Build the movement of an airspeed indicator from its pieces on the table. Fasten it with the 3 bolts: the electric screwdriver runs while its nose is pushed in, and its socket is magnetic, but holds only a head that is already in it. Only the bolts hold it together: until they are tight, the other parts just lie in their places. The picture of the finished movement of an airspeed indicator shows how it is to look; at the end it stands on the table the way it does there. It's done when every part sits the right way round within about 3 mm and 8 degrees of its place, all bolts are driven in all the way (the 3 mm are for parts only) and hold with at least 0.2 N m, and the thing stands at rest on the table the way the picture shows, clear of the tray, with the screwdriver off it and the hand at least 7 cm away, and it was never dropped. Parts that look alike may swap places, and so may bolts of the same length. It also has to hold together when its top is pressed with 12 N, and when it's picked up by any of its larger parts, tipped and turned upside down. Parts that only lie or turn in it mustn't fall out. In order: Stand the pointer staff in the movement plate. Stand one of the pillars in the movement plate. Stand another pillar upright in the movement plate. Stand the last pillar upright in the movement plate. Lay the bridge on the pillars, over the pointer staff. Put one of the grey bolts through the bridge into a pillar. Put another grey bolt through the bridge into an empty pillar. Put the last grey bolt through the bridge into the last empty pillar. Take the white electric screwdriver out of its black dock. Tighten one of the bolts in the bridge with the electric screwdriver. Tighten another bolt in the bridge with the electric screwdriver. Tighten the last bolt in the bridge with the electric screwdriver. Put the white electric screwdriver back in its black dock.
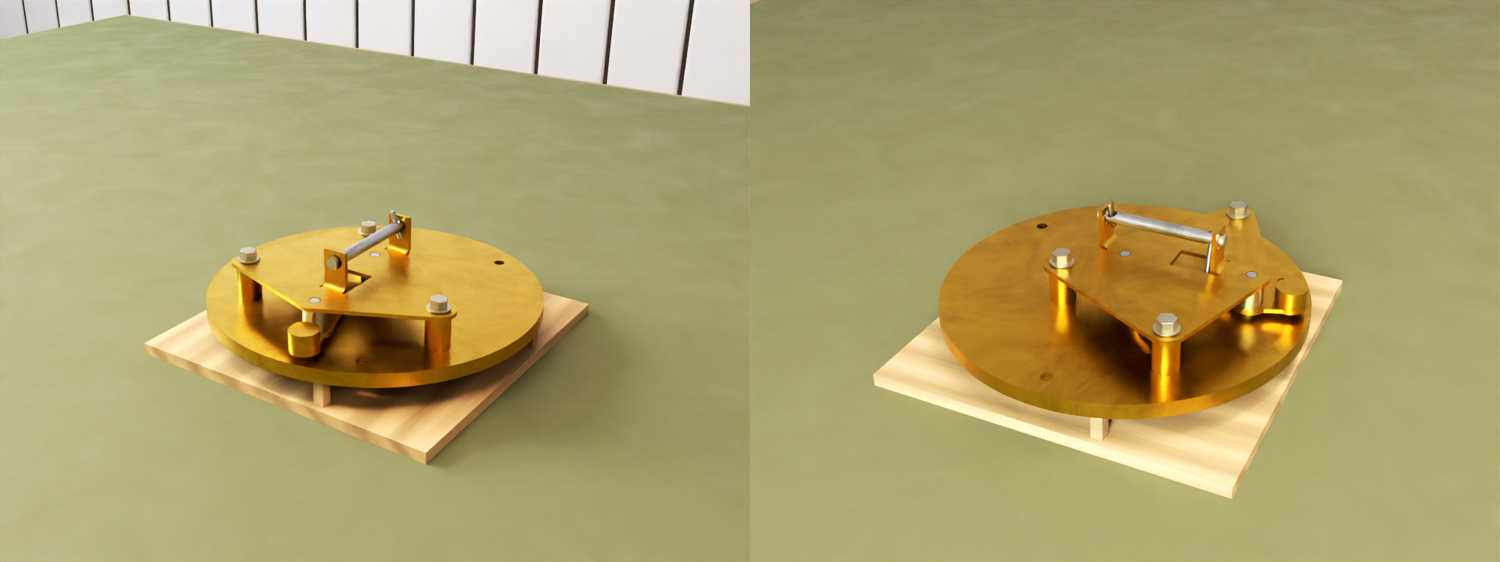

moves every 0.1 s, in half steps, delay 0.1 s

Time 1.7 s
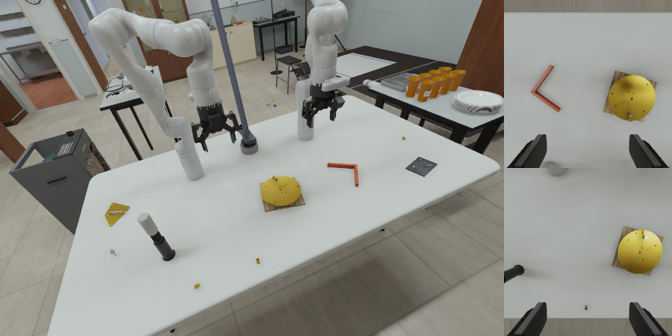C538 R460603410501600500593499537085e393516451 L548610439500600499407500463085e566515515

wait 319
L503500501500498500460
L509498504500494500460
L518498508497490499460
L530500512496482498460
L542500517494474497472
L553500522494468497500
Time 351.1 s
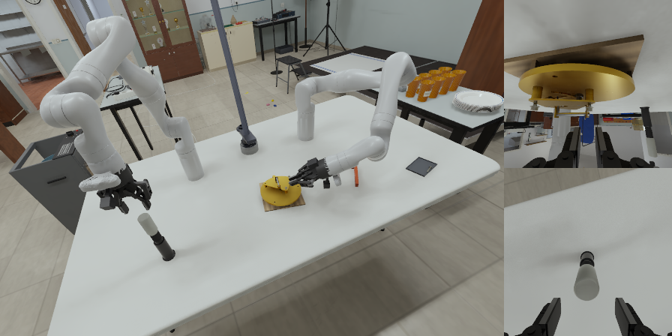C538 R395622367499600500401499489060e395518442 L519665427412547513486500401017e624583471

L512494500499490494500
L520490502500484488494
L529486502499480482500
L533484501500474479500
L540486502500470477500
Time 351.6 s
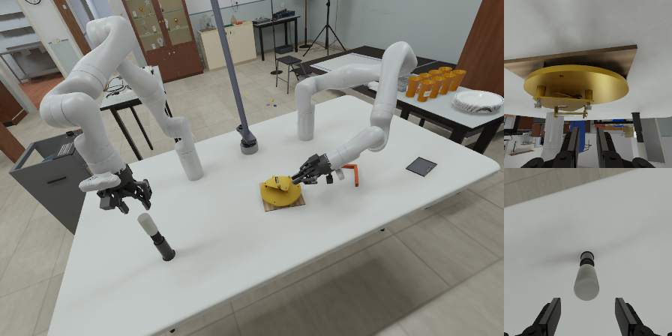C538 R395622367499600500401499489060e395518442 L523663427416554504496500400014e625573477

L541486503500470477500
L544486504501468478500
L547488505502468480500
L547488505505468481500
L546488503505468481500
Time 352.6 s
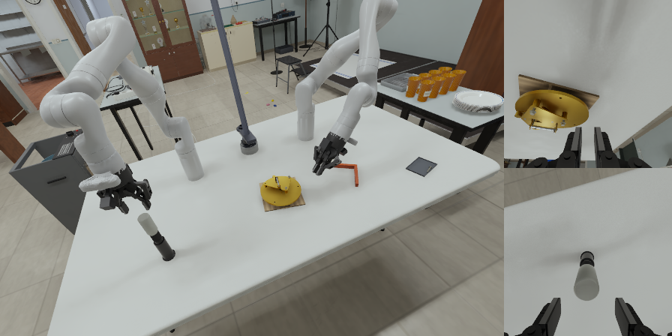C538 R395622367499600500401499489060e395518442 L546657429448580469552500414014e608535502

L549492504509466488500
L547492505510466489500
L550492506510464489500
L547494509511464491500
L547494509511464491500
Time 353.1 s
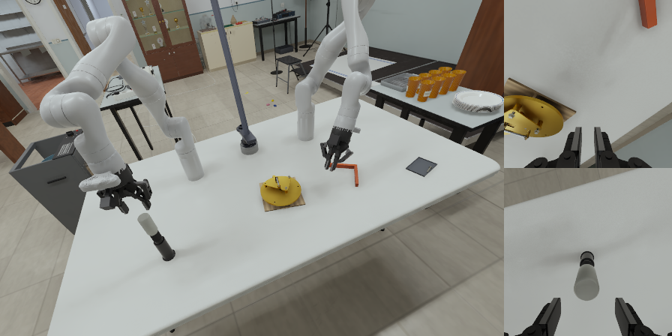C538 R395622367499600500401499489060e395518442 L558655431468587463576500435014e592524509

L549494508511464491500
L548494507509464492500
L548494507509464495500
L551494507509464495500
L552494506509462495500
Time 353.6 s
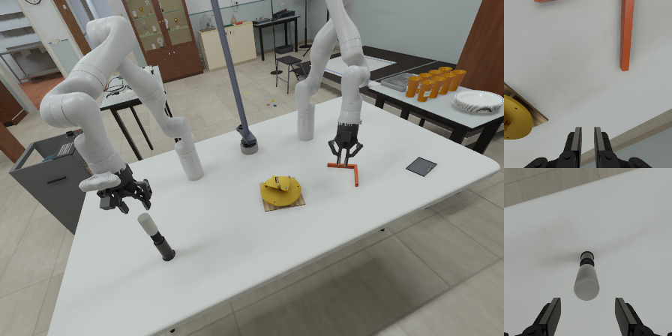C538 R395622367499600500401499489060e395518442 L571654433485592463593500463014e578518511

L551494505510462497500
L551496505510462497500
L549496504508464498500
L547496505508464498500
L548496507508462498500
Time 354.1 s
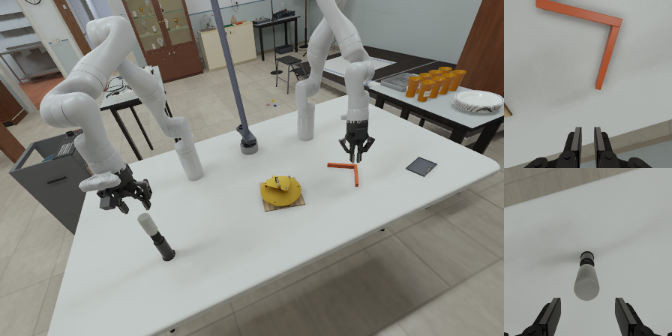C538 R395622367499600500401499489060e395518442 L584652435498594467600500496014e569517510

L549500508507462500500
L551502507507462500500
L552504509507462500500
L548502507504464500500
L548502507504462500500
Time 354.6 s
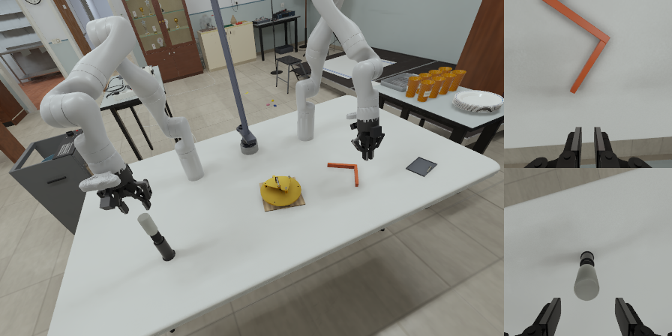C538 R395622367499600500401499489060e395518442 L597652437508596474596500530014e566518506

L550504506505462501500
L554502505504462502500
L552504506504464502500
L550504506504464502500
L548506507503462501500
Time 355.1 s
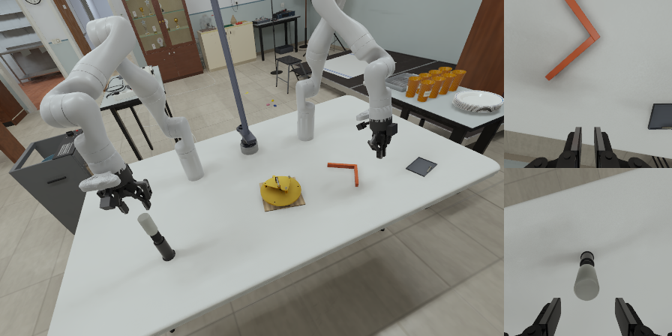C538 R395622367499600500401499489060e395518442 L610652438513597481580501560014e565520500

L549506508503462501500e496516465
L549506508504462502500
L552508509504462502500
L548508507502462503500
L548508507501462502500
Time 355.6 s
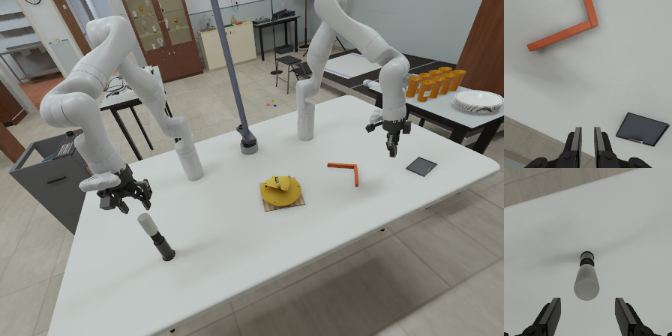C538 R395622367499600500401499489060e395518442 L623654441516598489555500583014e566525491

L550506506501462502500
L548508507502464503500
L549510508502462503500
L550512510502462503500
L552512509500464504500
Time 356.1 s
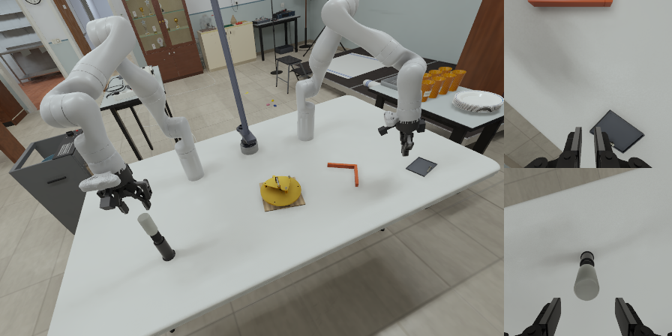C538 R395622367499600500401499489060e395518442 L636656443516599496524500597014e571530483

L553510508500462504500
L550510506500462504500
L547512505500464504500
L550514506499464505500
L549516504499462505500
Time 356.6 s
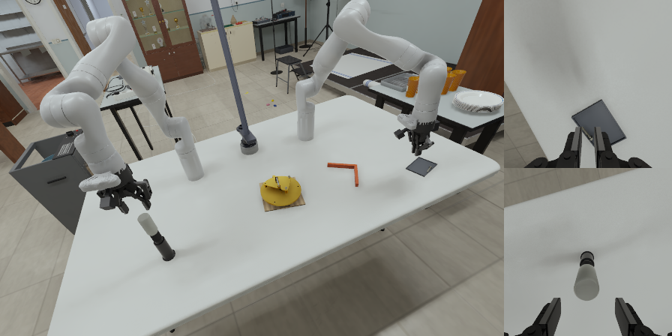C538 R395622367499600500401499489060e395518442 L649659445513599501490500599014e579538475

L549516504500462507500
L547514505498464508500
L548516507497464506500
L548520507497464506500
L548526507495464507500
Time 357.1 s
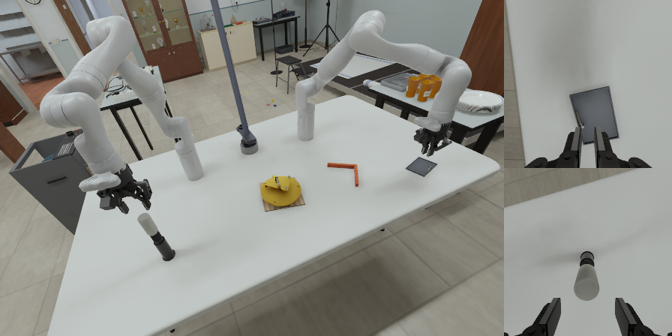C538 R395622367499600500401499489060e395518442 L661663446506600503457500590014e591548470

L545528509494466506500
L534528503496474505500
L523526500498484504500
L512520500498490501500
L503514501
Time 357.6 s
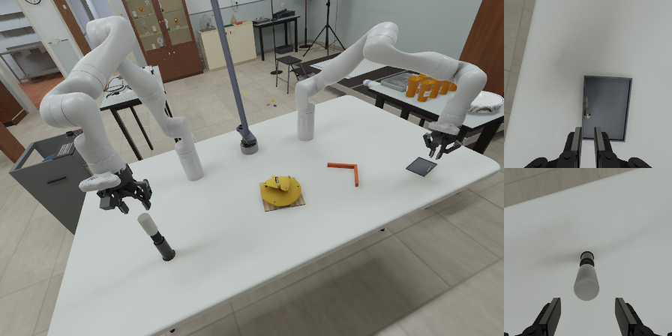C538 R395622367499600500401499489060e395518442 L671670448500600500435500576014e603557469

hold
hold
hold
hold
hold
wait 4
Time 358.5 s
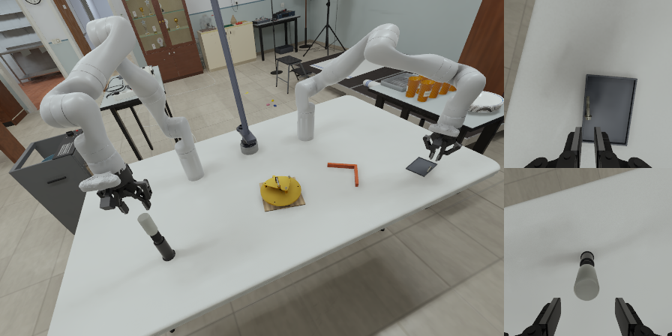C538 R395622367499600500401499489060e395518442 L671671448501600500434501575014e603558469

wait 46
L500502500
L500508500
L500516500
L498524501
L497528499500498500500
L497532499
L497530499
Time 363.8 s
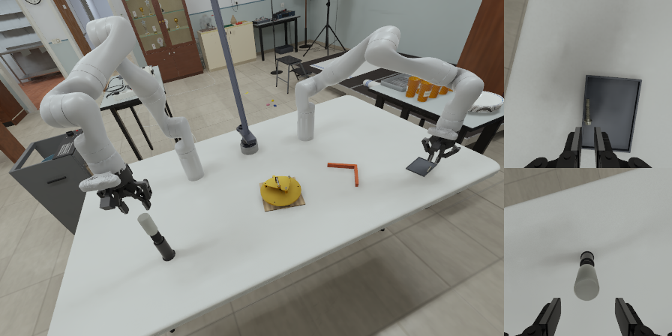C538 R395622367499600500401499489060e395518442 L671676448501600500434500575014e604560468

L500526500
L502520499
L500516500
L500510500
L500506500500500500486
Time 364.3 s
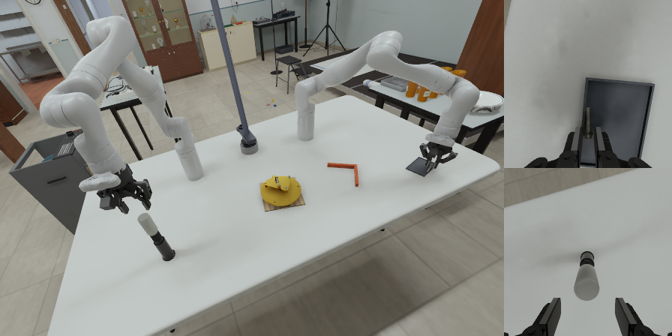C538 R395622367499600500401499489060e395518442 L671682447500600500433500575014e605563466

hold
hold
L500500500
hold
hold
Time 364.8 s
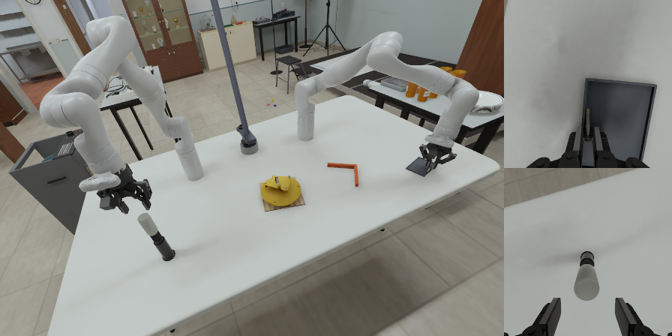C538 R395622367499600500401499489060e395518442 L671683447500600500433500575011e605563466

hold
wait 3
Le513488518
hold
hold
hold
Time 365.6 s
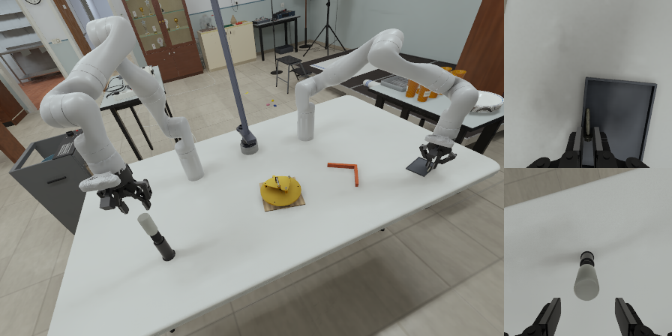C538 R395622367499600500401499489060e395518442 L671683447501600500433500575011e607562469

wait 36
L500498500
L500494500
L500488500500502500500
L500482500500504500500
L501482502500512500500
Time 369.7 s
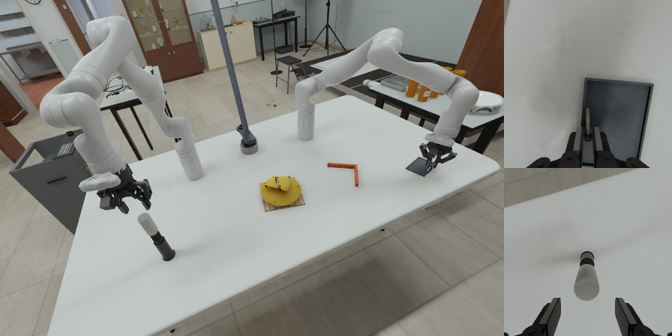C538 R395622367499600500401499489060e395518442 L671681448500600500434500575011e607561469

L501484502500518500500
L499490503500528500500
L496496500500534500500
L496500500500538500500
L496500500500538500500
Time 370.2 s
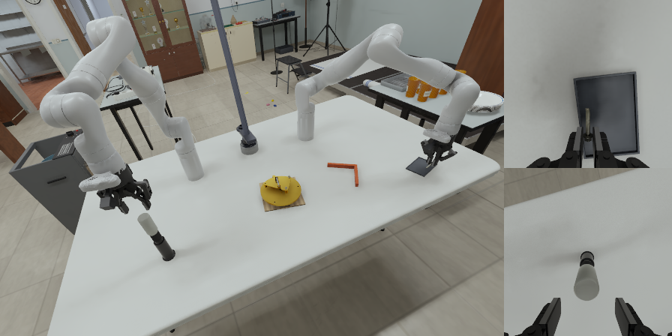C538 R395622367499600500401499489060e395518442 L670679448500600500453500588011e607558471

L497500502500538500500
L497500502500538500500
L497500502500538500500
L496498500498538501500
L495498499500538500500
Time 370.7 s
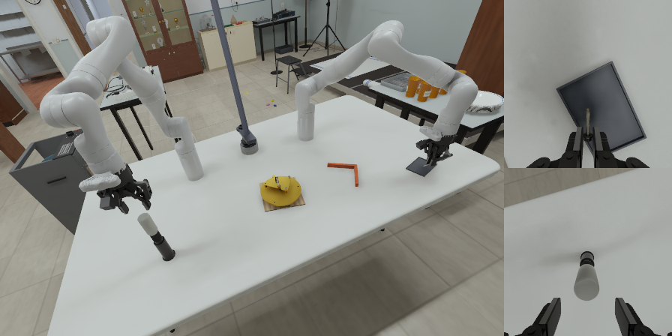C538 R395622367499600500401499489060e395518442 L670679448501600500486500599011e608556474

L496500500500538500500
L496500500500540500500
L498500504500538500500
L497498502500538500500
L496500500500538500500
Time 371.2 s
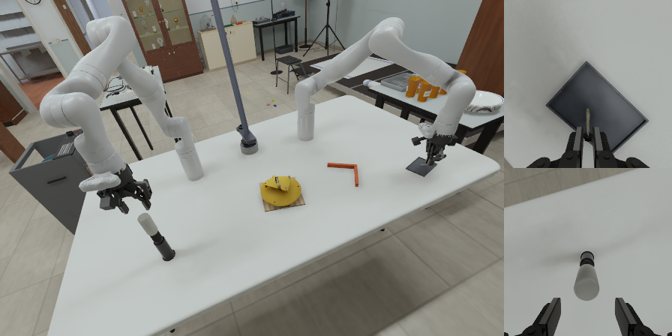C538 R395622367499600500401499489060e395518442 L669678448501600500521500598011e610554477

L497500502500538500500
L497500502500538500500
L497500502500540500500
L496498500500540500500
L496498500500538500500
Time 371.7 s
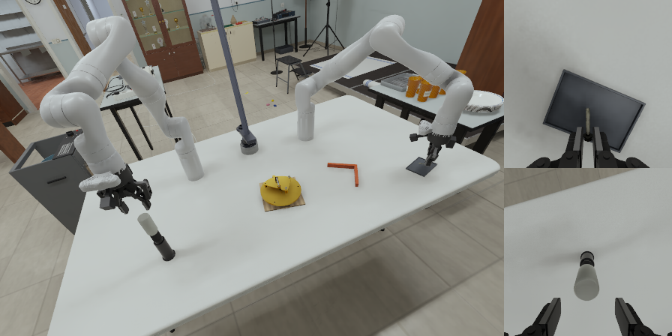C538 R395622367499600500401499489060e395518442 L668679449501600500554500584011e611553480

L496498500500538500500
L496500500498538501500
L497500502500538500500
L497500502500538500500
L496502500500540500500
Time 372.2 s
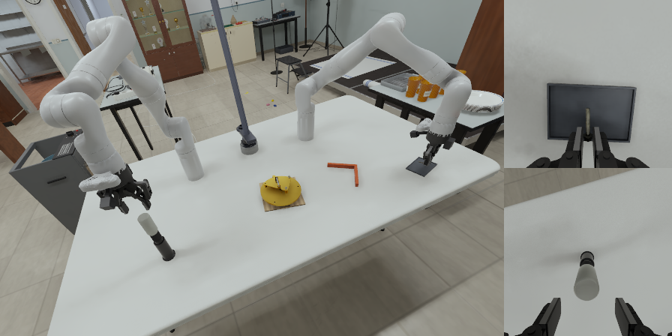C538 R395622367499600500401499489060e395518442 L667678449501600500580499561011e613551484

L497500502500538500500
L497500502500538500500
L497500502500538500500
L496500500500538500500
L497502502500538500500
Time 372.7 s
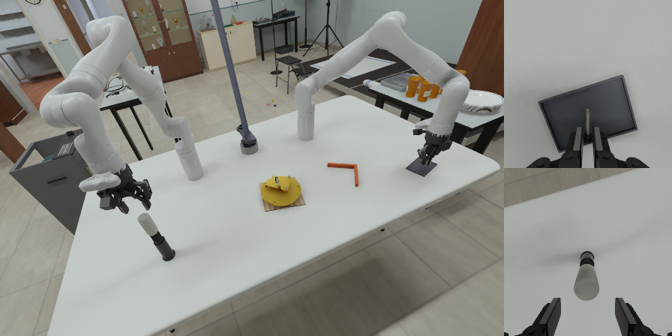C538 R395622367499600500401499489060e395518442 L666678449501600500596499529011e615550487

L497502502500538500500
L497500502501540502500
L496500500500540500500
L497500499500538500500
L497500502500538500500
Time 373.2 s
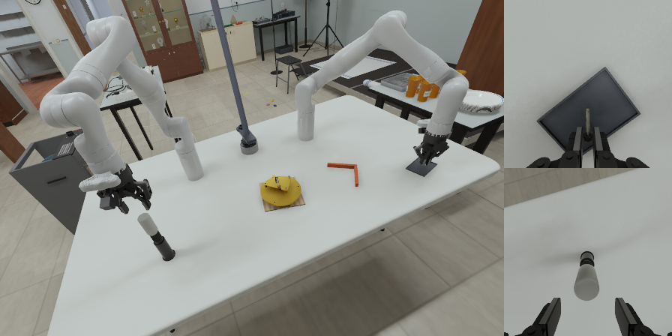C538 R395622367499600500401499489060e395518442 L665679450501600500600499494011e617550490

L496500500498538501500
L497500502500538500500
L497500502500538500500e503500505
L495500499500540500500
L496502500500538500500
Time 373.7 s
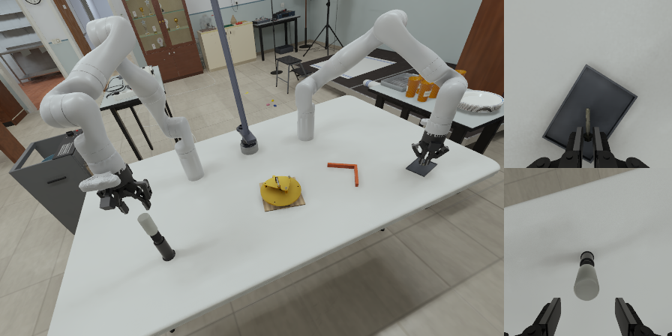C538 R395622367499600500401499489060e395518442 L664679450501600499591499460011e619550493

L496500500500538500500
L496502500501536502500
L497504502501534502500
L498508501500526500500
L498510501500518500500
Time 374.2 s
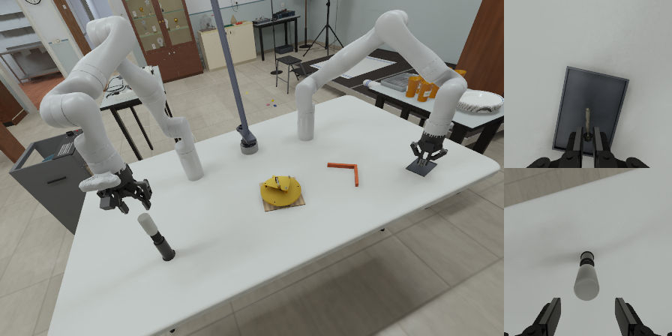C538 R395622367499600500401499489060e395518442 L662679450500600500573500432011e621550495

L498512501500510500500
L499508503
L501504502
hold
hold
hold
